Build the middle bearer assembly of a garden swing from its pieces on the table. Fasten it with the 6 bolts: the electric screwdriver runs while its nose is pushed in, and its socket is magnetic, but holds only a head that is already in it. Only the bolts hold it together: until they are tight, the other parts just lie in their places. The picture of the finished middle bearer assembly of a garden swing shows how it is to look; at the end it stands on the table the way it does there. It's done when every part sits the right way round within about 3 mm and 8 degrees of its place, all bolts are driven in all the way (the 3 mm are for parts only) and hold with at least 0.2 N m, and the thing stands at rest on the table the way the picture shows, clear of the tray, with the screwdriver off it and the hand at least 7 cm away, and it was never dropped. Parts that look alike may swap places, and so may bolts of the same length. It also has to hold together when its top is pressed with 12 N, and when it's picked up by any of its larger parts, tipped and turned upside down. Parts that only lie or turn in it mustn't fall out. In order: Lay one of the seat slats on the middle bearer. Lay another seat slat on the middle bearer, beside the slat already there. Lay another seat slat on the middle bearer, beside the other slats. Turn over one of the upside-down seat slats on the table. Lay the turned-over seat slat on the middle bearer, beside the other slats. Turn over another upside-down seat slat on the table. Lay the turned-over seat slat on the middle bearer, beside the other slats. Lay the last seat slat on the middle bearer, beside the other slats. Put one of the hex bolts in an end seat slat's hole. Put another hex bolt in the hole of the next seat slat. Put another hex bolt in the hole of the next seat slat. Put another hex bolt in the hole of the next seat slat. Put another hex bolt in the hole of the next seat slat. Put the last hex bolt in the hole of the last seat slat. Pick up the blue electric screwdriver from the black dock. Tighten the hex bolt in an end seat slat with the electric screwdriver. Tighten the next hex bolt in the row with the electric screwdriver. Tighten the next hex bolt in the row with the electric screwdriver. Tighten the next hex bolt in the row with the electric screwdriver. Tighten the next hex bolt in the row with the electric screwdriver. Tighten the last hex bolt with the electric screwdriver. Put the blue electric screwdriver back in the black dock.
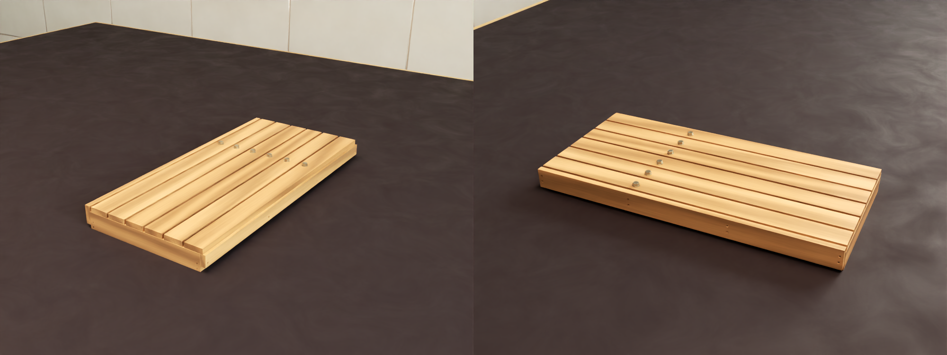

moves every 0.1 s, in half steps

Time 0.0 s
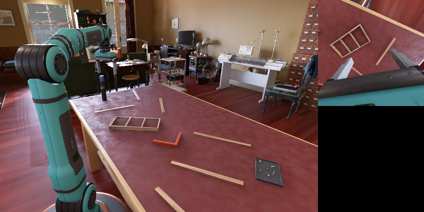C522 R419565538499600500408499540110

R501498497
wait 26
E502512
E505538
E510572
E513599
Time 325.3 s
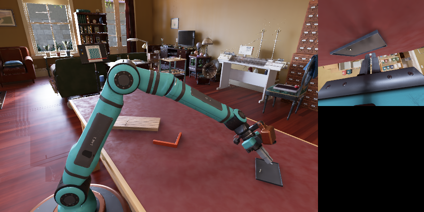C522 R621637418557562446569499572006

R476488515504496504500
R458486526507496507500
R440486541510494510500
R422488554512492513500
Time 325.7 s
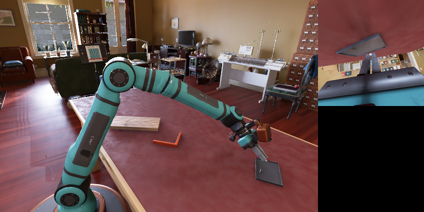C522 R615636422556566449568499574006

R407492564515490516500
R397494571517488519500
R391496576518488521500
R387496577519486523500
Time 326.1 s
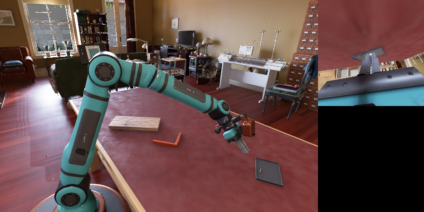C522 R599635434552575459563499578006

R384496576519488523500
R382494574518486524500
R382496573517488522500
R383496574515488524500
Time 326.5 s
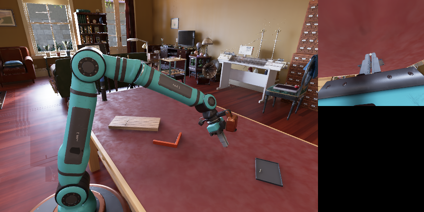C522 R579634447544585471556499583006

R384496575514488524500
R383496577515486526500
R383494577516486525500
R382494576516488526500
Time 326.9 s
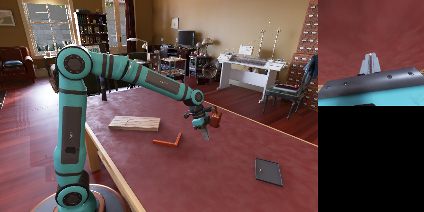C522 R559634460534592481550500587006

R385492576514488524500
R387494576514488524500
R388492578513488525500
R386494576514488527500
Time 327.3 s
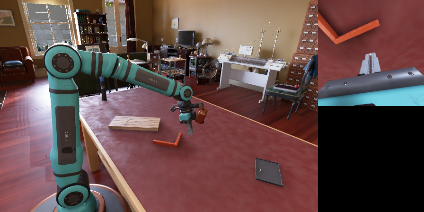C522 R542633472523597489544499590006

R383492575513488527500
R381492575513486527500
R379490573512486527500
R379488573510486528500
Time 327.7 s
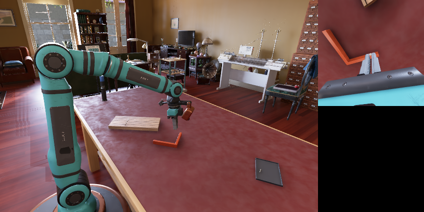C522 R520633486507600498537499593006

R380488573508488527500
R380490574510488526500
R382492573509488526500
R383490574509488528500
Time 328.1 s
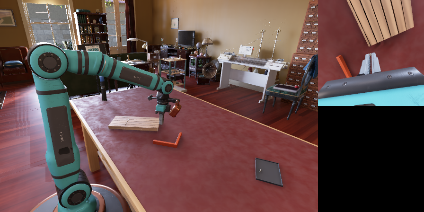C522 R499631499492600503530499596006

R385488573509488529500
R384488573508488529500
R381490574508488529500
R381492575507488527500
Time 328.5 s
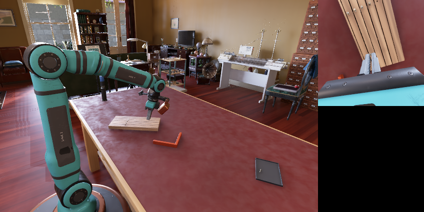C522 R479630512476597506523499597006

R384492574506488527500
R386492571506488527500
R396496563505488526500
R410502554504490524500
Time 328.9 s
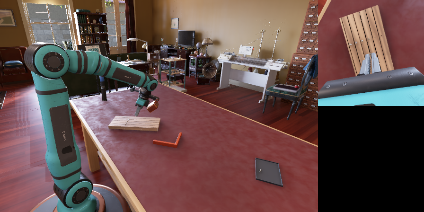C522 R460629524461592507515499599006

R431510541503492518500
R452518529502496514500
R470520518501498508500
R485520508
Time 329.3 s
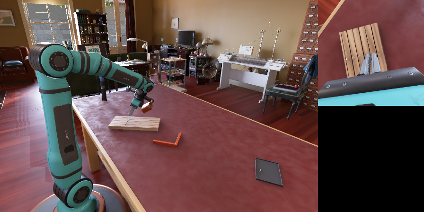C522 R451631530453588506512499599006

R494516503
R498510498
hold
hold
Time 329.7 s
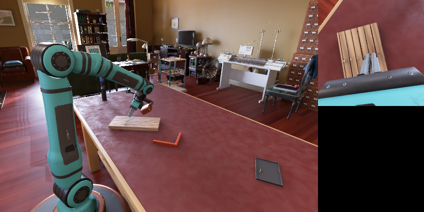C522 R449634531452588506512499599006

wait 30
R500500500
R500502500
R500504500
R500504498
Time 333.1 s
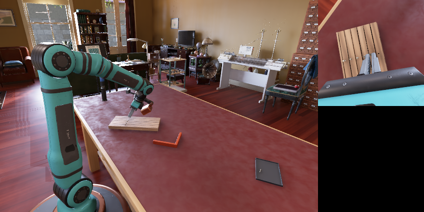C522 R450635531452588506512499599006

R500506498
R502506500
R502506500
hold
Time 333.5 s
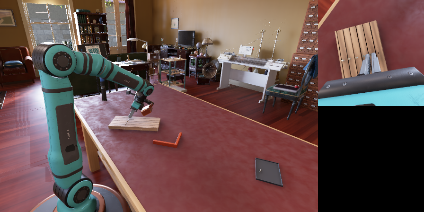C522 R450636531452588506512499599006

R500502498
hold
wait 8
R498500500
R496502500
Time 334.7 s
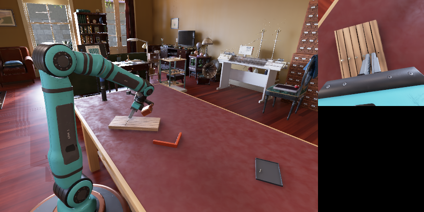C522 R450637531452588506512499599006

hold
hold
R498498498
R498498496
hold
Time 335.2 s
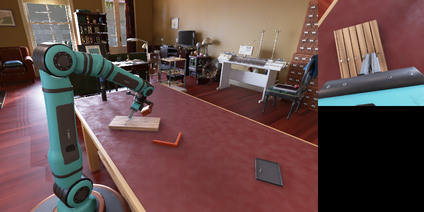C522 R450637531452588506512499599006

R500500498
hold
hold
R500498500
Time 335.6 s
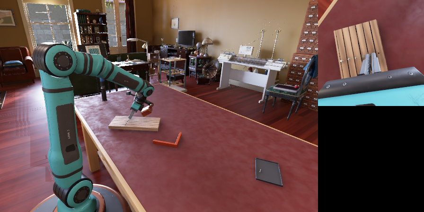C522 R450638531452588506512499599006

hold
R498498500
hold
R496498498
hold
R498500498
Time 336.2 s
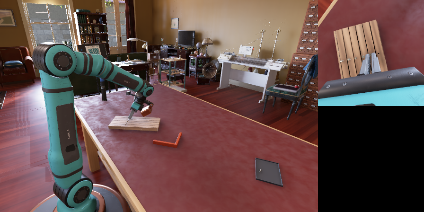C522 R450638531452588506512499599006

R500502498
hold
hold
hold
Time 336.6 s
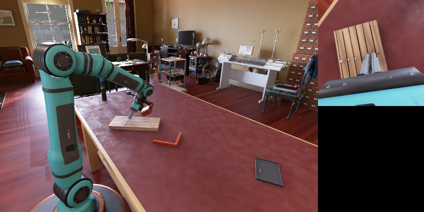C522 R450638531452587506512499599006

hold
hold
hold
hold
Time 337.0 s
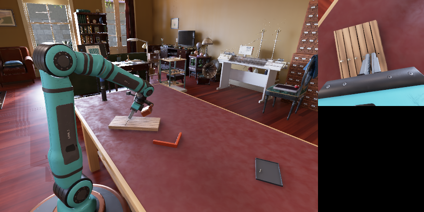C522 R450638531452587506512499599006

hold
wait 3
R500500498
R500498498
R500496498
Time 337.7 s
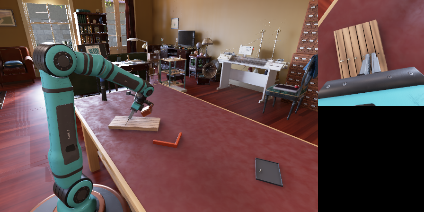C522 R450638531452588506512499599006

R500492498
hold
hold
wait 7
R500500500
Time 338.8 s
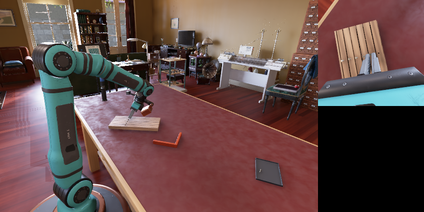C522 R450637531452588506512499599006

hold
R500502500
hold
R498500498
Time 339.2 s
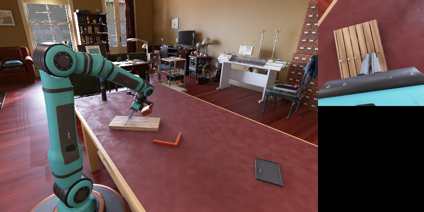C522 R450638531452588506512499599006

hold
R498498496
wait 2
R500498498
R500498500
hold
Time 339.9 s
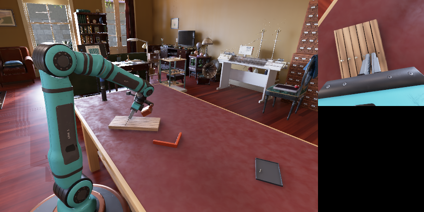C522 R450638531452588506512499599006

R498498502
R496500500
hold
hold
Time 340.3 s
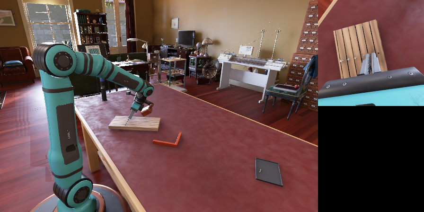C522 R450638531452588506512499599006

hold
R500500498
R500502498
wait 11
R498500498
R498498498
R498496498
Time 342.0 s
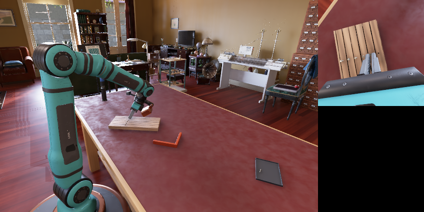C522 R450638531452588506512499599006

R498494498
R498492498
hold
hold
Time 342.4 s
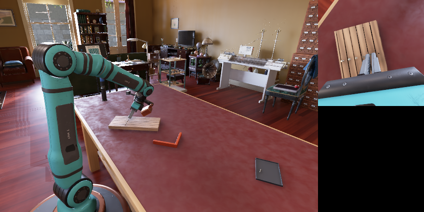C522 R450637531452588506512499599006

R498498500
hold
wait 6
R500500498
hold
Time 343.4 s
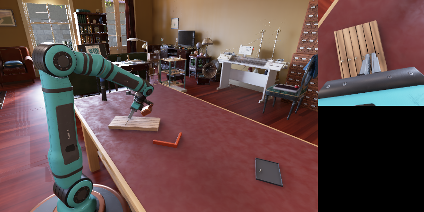C522 R449637531452588506512499599006

R500502498
R498500498
hold
hold
R500498498
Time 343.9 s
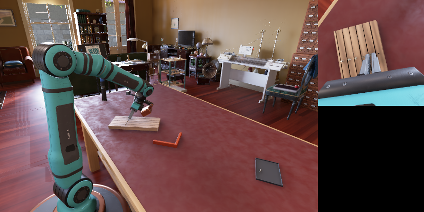C522 R449637531452588506512499599006

R502498498
hold
R500498500
hold
hold
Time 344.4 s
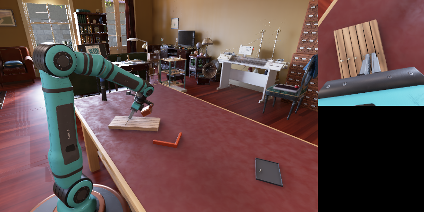C522 R450638531452588506512499599006

R496498500
R496498498
hold
R500500496
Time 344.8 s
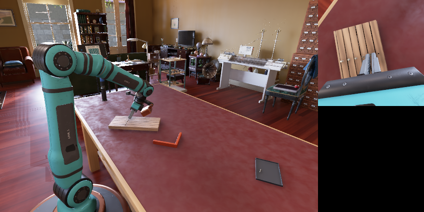C522 R449638531452588506512499599006

hold
hold
hold
R500502500
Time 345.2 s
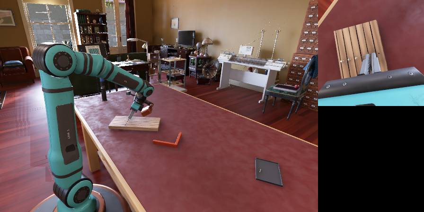C522 R450638531452588506512499599006

hold
hold
hold
hold
hold
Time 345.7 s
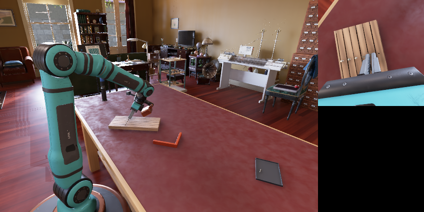C522 R450638531452587506512500599006

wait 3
R498500498
hold
R500500498
R500496498
